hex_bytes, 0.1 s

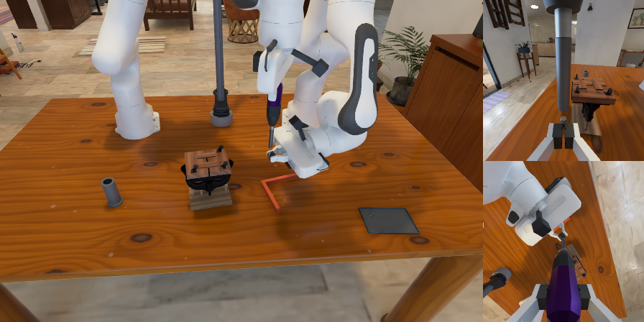R 83 289 621, 1 100 0, -33 0 -94, 32. L 93 486 625, -94 8 -32, -32 0 95, 3. Camera 669, 1 63 78, 100 -1 0

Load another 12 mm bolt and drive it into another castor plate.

7FD805834800800800B49800800800800800800EF0
